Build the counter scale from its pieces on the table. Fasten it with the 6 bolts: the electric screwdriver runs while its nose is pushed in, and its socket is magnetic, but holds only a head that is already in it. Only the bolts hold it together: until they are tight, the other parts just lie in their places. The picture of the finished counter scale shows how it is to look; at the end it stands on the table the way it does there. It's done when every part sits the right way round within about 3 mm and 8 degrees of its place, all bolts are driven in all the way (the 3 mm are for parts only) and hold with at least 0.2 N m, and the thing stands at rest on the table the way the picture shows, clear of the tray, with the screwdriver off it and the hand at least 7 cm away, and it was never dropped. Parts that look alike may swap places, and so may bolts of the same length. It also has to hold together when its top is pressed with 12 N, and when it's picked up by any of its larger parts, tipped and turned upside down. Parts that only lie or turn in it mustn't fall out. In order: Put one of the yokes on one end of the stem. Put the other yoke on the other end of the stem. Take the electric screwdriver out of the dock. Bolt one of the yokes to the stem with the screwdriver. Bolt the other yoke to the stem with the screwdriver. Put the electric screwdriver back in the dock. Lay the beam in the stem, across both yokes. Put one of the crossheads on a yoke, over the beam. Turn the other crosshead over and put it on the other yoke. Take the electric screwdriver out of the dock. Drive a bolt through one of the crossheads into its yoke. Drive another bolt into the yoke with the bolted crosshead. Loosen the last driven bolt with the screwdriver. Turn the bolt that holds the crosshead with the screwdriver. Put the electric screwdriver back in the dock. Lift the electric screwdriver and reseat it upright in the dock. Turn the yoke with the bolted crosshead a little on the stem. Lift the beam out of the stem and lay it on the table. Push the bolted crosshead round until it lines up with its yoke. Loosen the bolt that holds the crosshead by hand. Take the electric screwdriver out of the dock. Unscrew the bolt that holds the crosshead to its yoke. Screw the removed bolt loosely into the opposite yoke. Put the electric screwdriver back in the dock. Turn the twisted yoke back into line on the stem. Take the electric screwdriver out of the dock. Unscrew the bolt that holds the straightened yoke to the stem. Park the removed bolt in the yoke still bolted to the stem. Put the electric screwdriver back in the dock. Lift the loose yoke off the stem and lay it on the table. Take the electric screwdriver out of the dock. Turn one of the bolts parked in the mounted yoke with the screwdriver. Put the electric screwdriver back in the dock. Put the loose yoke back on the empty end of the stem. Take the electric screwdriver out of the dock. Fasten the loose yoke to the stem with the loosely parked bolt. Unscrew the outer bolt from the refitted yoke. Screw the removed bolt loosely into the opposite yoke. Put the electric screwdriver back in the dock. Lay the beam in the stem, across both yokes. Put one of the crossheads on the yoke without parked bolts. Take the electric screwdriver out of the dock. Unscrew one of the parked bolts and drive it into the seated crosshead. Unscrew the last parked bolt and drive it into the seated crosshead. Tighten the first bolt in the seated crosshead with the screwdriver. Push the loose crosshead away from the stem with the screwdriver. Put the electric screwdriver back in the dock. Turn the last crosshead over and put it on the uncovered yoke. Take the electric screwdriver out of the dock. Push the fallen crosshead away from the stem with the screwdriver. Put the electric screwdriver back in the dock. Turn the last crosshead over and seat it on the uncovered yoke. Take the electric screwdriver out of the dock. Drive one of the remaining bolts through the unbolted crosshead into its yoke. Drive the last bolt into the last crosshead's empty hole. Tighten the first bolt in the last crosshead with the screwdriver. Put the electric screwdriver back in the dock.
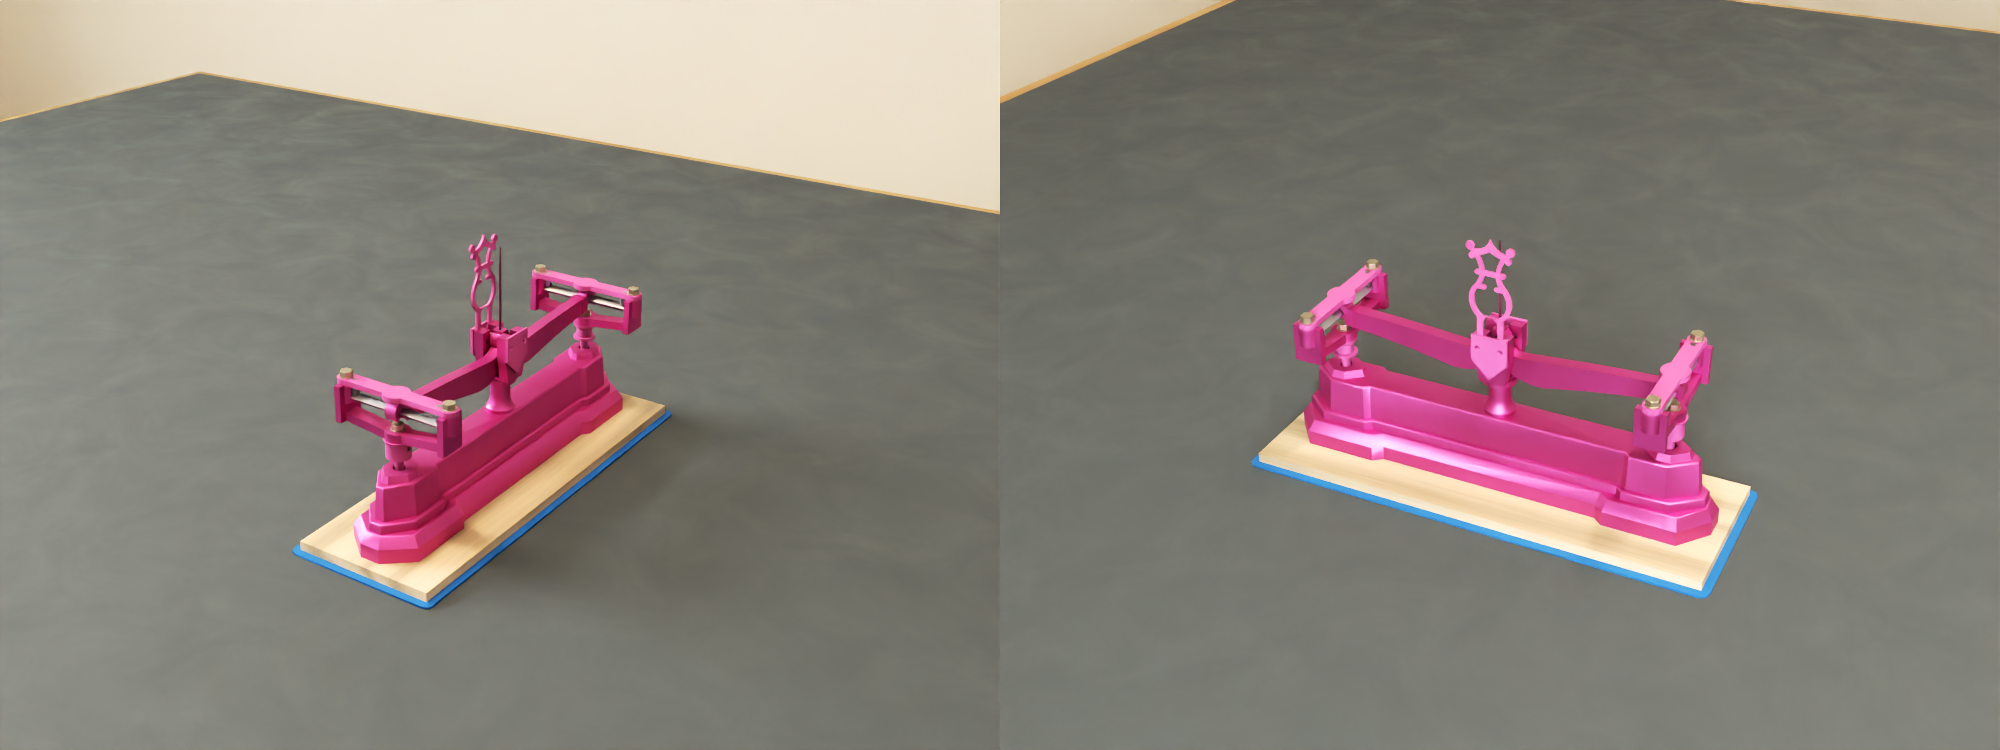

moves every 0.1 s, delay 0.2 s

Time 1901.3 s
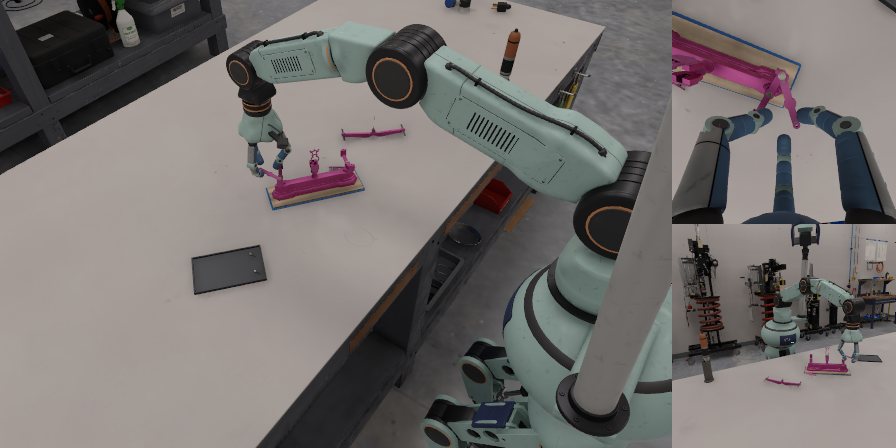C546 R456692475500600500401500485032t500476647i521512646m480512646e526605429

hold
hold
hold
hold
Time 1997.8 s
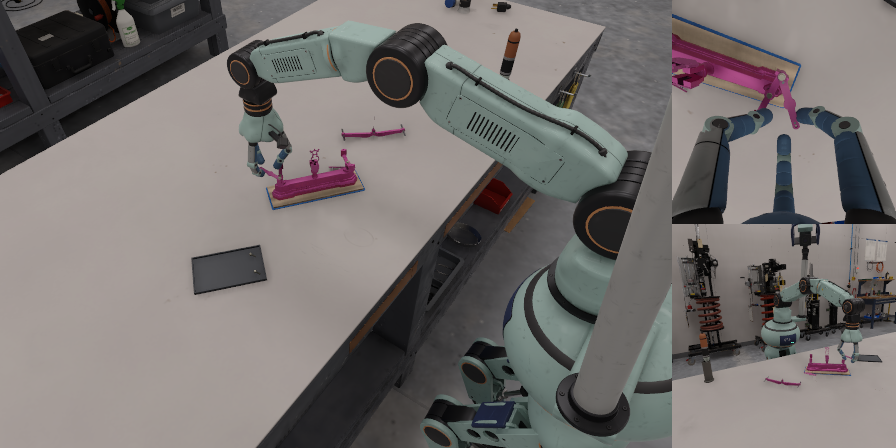C546 R457692475500600500401500488032t500476646i521512647m480512646e526604429

hold
Ri496496498
hold
hold
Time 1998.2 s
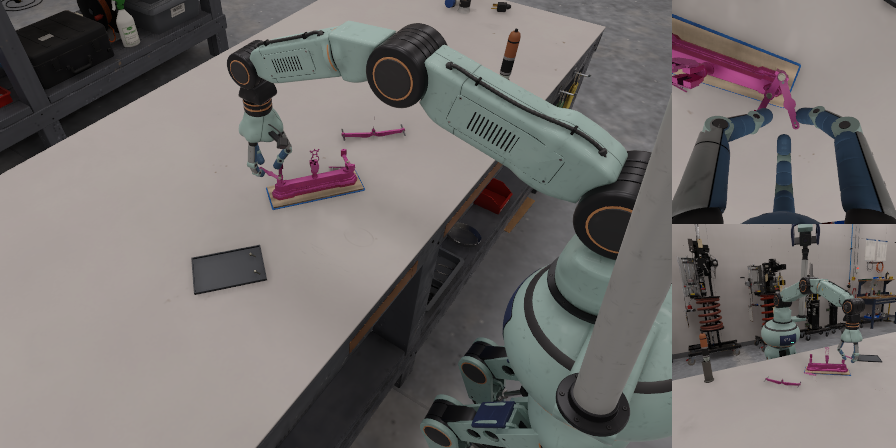C546 R456692475500600500401500488031t500476646i521512647m480512646e526604429

hold
hold
hold
hold
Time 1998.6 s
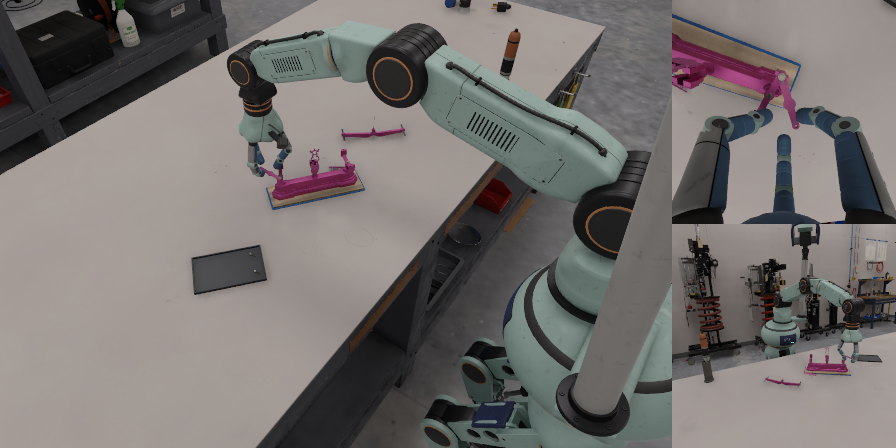C546 R456692475500600500401500488031t500476646i521512647m480512646e526604429

hold
hold
hold
hold
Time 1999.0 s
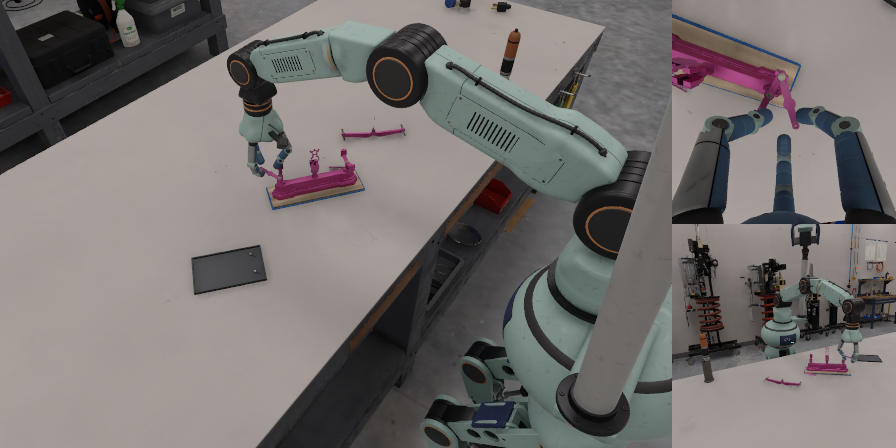C546 R456692475500600500401500488031t500476646i521512647m480512646e526604429

hold
hold
hold
hold
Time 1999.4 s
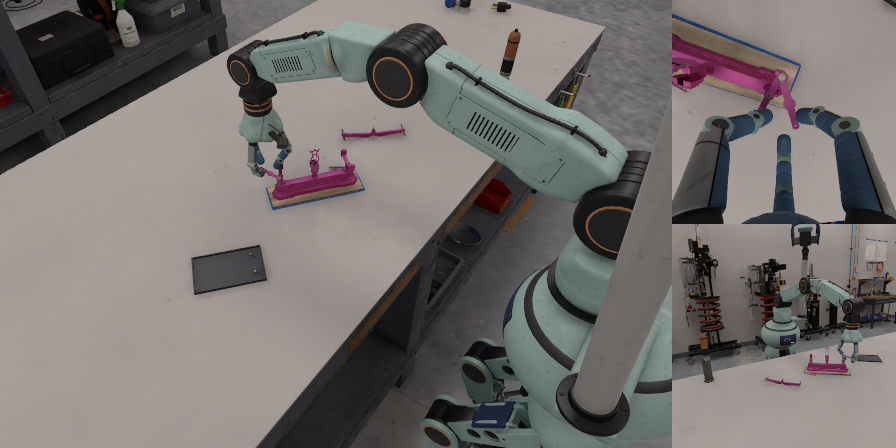C546 R456692475500600500401500488031t500476646i521512647m480512646e526604429

hold
R501500502500501500500
hold
R501500502500501500500
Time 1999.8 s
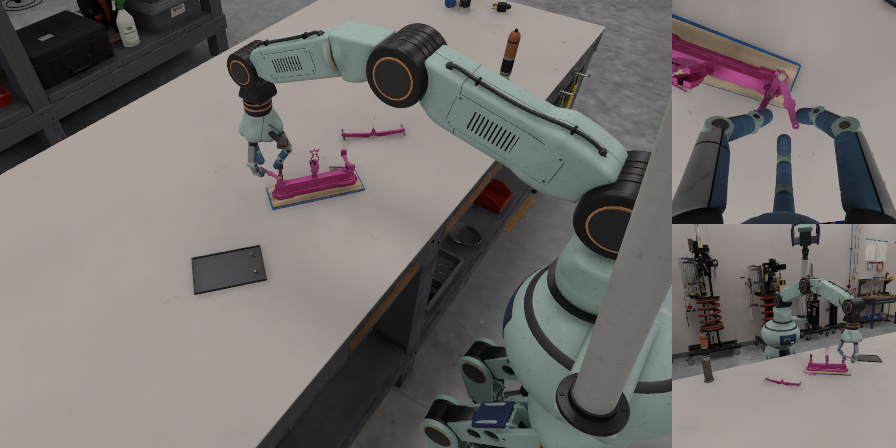C546 R456692475500600500401500488031t500476646i521512647m480512646e526605429

R501500502500501500500
R501500502500501500500
hold
hold
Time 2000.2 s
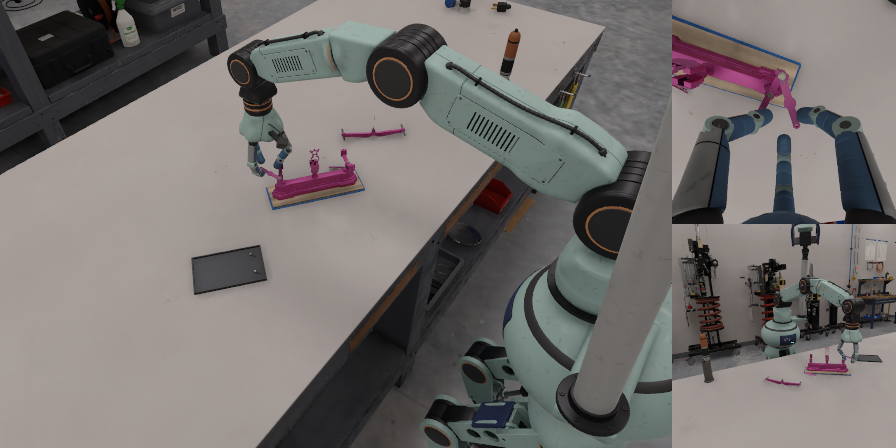C546 R457692475500600500401500489032t500476646i522512647m480512646e526605429

hold
Ri494496497
hold
hold
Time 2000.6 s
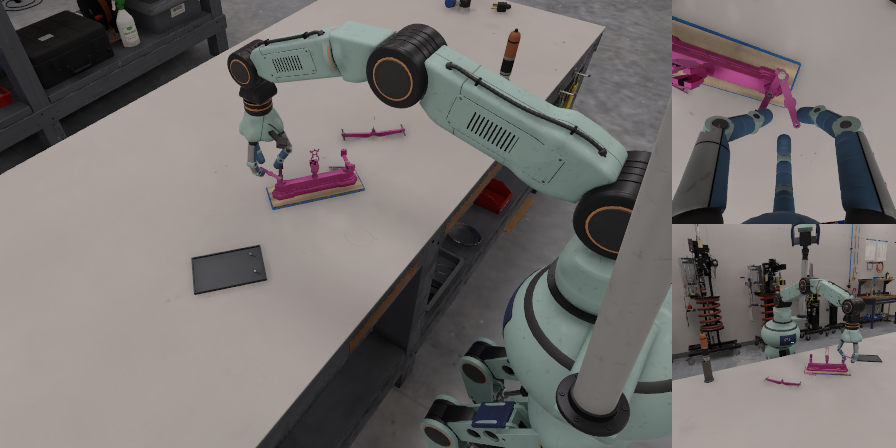C546 R457692475500600499401500490032t500476646i522512647m480512646e526605429

hold
Ri493496498
hold
hold
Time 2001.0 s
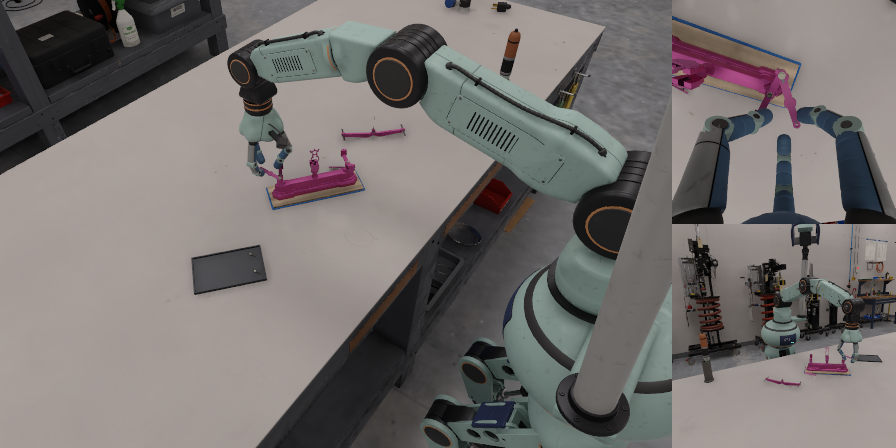C546 R457692475500600500401500490032t500476646i522512646m480512646e526605429

R501500501
hold
hold
Ri493495497
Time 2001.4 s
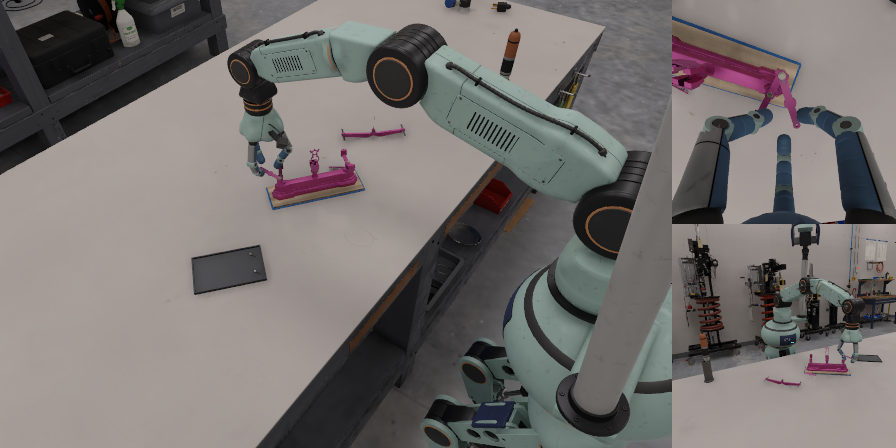C546 R457692475500600499401500490032t500476646i521513647m480512646e526605429

hold
hold
hold
hold
